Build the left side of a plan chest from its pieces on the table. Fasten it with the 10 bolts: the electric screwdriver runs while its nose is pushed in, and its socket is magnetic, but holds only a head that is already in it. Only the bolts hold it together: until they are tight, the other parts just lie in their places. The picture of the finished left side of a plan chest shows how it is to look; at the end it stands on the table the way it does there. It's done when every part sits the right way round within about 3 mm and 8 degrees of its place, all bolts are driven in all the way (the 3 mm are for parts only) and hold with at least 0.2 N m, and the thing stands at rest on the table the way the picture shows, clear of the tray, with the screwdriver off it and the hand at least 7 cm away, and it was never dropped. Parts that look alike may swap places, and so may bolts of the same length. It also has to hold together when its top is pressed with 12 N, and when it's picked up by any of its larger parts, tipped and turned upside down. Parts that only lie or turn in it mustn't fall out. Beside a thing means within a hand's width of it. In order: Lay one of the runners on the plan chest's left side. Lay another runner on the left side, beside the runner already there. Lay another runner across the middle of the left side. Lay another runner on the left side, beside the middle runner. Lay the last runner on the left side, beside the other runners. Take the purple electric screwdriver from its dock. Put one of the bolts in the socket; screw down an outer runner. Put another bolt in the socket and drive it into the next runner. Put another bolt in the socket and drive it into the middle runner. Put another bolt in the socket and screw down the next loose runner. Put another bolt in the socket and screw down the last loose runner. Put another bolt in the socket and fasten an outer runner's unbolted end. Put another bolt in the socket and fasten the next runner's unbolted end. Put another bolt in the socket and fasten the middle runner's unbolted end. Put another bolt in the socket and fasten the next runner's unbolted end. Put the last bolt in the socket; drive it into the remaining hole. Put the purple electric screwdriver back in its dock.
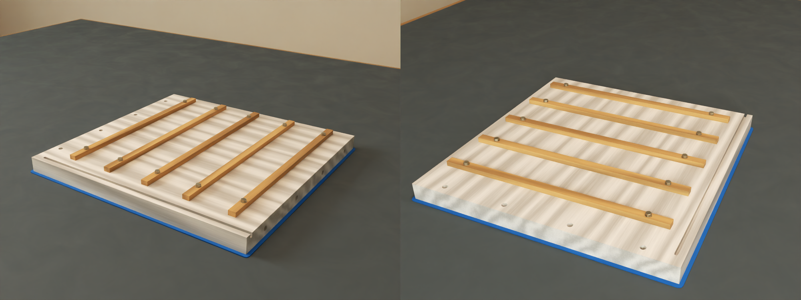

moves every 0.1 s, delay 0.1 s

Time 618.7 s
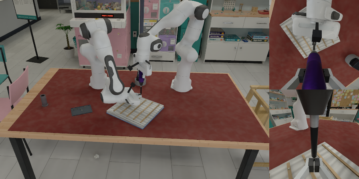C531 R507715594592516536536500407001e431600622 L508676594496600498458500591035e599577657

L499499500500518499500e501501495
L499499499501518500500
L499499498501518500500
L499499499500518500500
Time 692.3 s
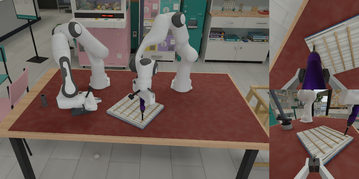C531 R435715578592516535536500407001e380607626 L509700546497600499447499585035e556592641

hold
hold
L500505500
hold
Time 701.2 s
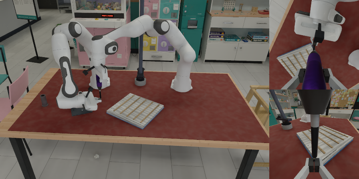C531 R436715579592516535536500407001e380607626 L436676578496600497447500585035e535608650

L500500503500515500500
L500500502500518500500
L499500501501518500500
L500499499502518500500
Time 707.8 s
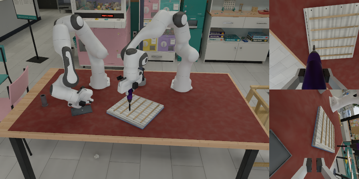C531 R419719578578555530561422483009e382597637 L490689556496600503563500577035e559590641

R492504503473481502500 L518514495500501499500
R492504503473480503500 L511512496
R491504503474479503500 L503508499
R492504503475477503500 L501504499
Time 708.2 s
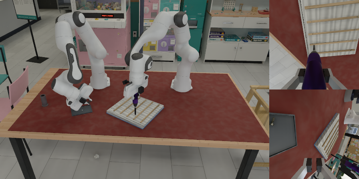C531 R416720580568569526561428534009e384593642 L497695554497600503564500576035e560590640

R492504503476477503500
R493504503477476504500
R492504503479475504500
R492504502480474504500
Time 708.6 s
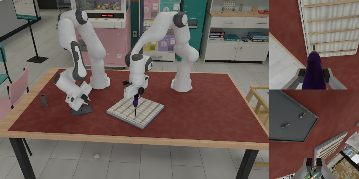C531 R412722581555581521543451576009e388590645 L497696554497600503564500577035e559591640

R491504502480473505500
R492503502481473506500
R493504503483472506500
R492504502484471506500
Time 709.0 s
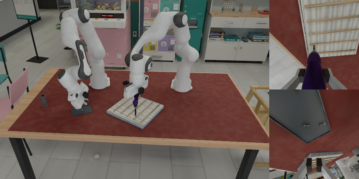C531 R409724582541590516509479597009e391587648 L497696554497600503564500577035e559591640

R492504502485471506500
R492504503486471507500
R492504504487470508500
R492504504488469508500
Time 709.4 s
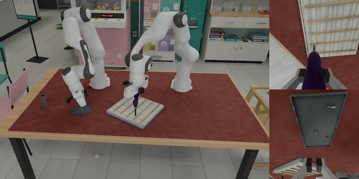C531 R405726583526596510466499594009e393586649 L497696554497600503564500577035e559591640

R492504503490469509500
R492504502491470509500
R493505503492471509500
R493507503494474508500
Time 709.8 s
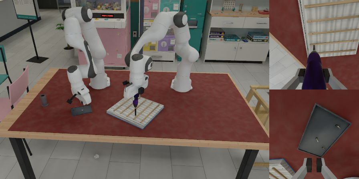C531 R402727584511599504427505568009e396585649 L497696554497600503564500577035e559591640

R495511502496480507500
R496515501498486505500
R498518501499492503500
R499517500
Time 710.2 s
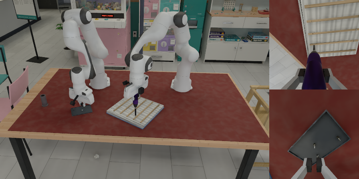C531 R400732584501600500410501545009e395587645 L497695554497600503564500577035e559590640

R500513500
R500508500500500500500
R499504500
R499501500
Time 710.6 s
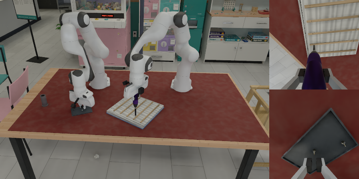C531 R400738585500600500410500543009e392591639 L497695554497600503564500577035e559591640

hold
hold
hold
hold
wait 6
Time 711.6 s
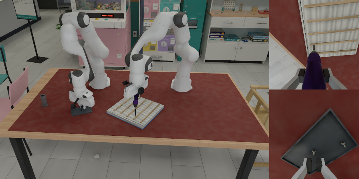C531 R400738585500600500410500544009e392591639 L497696554497600503564500577035e559591640

hold
hold
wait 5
R500502500 L499500500
R500505500
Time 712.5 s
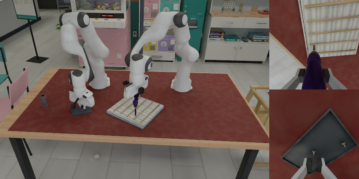C531 R400738585500600500410500544009e392591639 L497696554497600503564500577035e559591640

R500506500 L499501500
R500506499 L500501500
R500504499 L500502500
R500503500 L500503500
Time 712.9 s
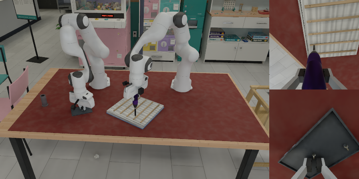C531 R400740584500600500410500544009e391593637 L497696554497600503564500577035e559591640

L500503500
R500501500
hold
hold
hold
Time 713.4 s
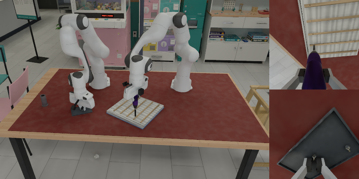C531 R400741584500600500410500544009e391593636 L497697554497600503564500577035e558591640

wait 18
R500500500500500500497
hold
hold
R500500500500500500509
hold
hold
R500500500500500500497
hold
hold
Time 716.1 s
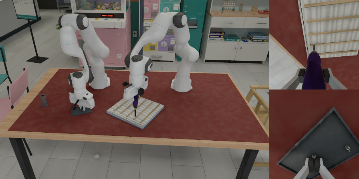C531 R400741584500600500410500544002e391593636 L497697554497600503564500577035e558591640

R500500500500500500509
hold
R500500500500500500497
hold
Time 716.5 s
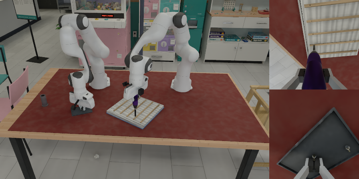C531 R400741584500600500410500544002e391593636 L497697554497600503564500577035e558591640

hold
R500500500500500500509
hold
hold
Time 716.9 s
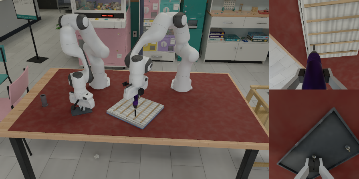C531 R400741584500600500410500544002e391593636 L497697554497600503564500577035e558591640

hold
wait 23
R500499500500500500490
R500496500 L500500500
R500491500500501500500 L501502500
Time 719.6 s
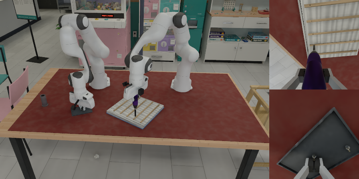C531 R400741584500600500410500544002e391593636 L497697554497600503564500577035e558591640

R502484500500502500500 L501503500
R503479499500504499500 L501503500
R506479498502509497500 L500503500
R509482497503516494500 L500504500
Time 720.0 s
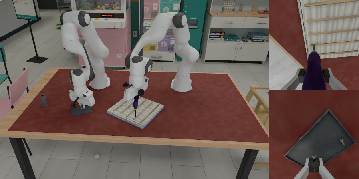C531 R400734584501600500411501546001e393589642 L497699554496600503564500577035e558592639

R514486495505523493500 L500505500
R517491493507528492500 L500505500
R519495492508530491500 L500505500
R519496491509531491500 L500505500
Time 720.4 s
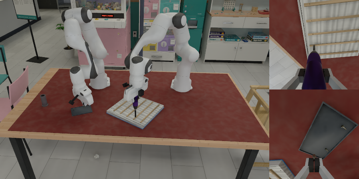C531 R406728582511599505431504573001e395586647 L497699554497600504564499577035e558592639

R519497491511531491500e489505496 L501505500
R519496491512531492500 L501505500
R519496491513531492500
R519496491515530493500
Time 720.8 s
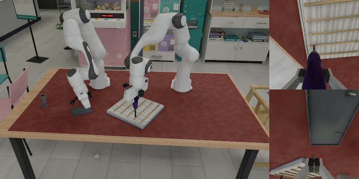C531 R414727579528595511473497596001e392588645 L497700554496600504564499577035e558592639

R519497491516530493500 L500505501
R519496491517529494500
R519496491518528494500 L500506500
R519496491519527495500
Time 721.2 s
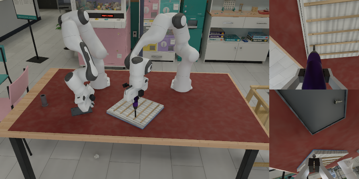C531 R422725575543589517517474595001e390591641 L497700554497600504564499577035e557592639

R520496492521527495500
R520495491522526496500
R520495492522525496500
R520495492523524497500
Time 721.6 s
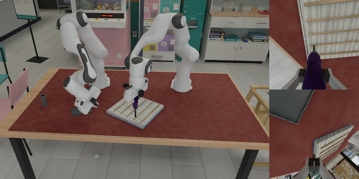C531 R431723571557579523548445568001e389594636 L497700554497600504564499577035e557592639

R519495492525524497500
R518496492526522497500
R517496492526521497500
R518496492527520498500 L501505500
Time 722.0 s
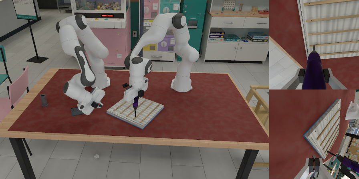C531 R439721568569567527563425523001e388598631 L497700554497600504564499577035e557592639

R519495492529519499500
R520495492530518499500
R519496491530517499500 L500505501
R518496491530515499500
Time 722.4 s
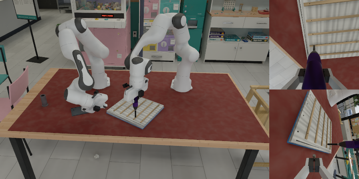C531 R447719564579552531560426471001e388603626 L497700554496600504564499577035e557592639

R518496492531514499500
R519496492531513499500e497517487 L501505500
R518497492532512500500
R518496492532510500500
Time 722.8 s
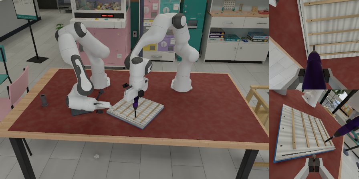C531 R455717561587536534549450429001e388609620 L497700554497600504564499577035e557592639

R517495492530508500500 L501506500
R515496494527507499500
R510498495520505499500
R507499497514503500500
